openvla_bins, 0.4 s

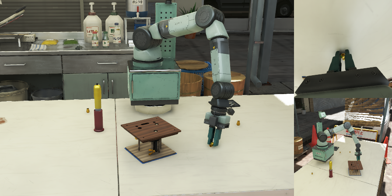R 280 187 1560, -15 98 15, 79 21 -58, 16. Camera 707, 1 -94 -33

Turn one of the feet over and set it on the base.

128 121 126 129 129 126 0
